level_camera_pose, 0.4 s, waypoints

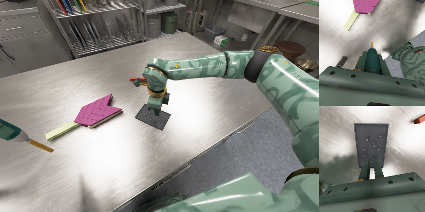R -8 442 316, -1 100 0, 23 0 97, 13. L -338 233 122, 7 100 -1, 90 -7 -43, 30. Base. Head -18 52. Camera 498, 0 79 62, 100 0 0
R498611329499600500523500597013 L415558280507600499590493457030 B500500500 E500500

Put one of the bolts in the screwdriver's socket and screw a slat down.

R505615327499600499490501599009 L411562298525597498593476473000 E501500
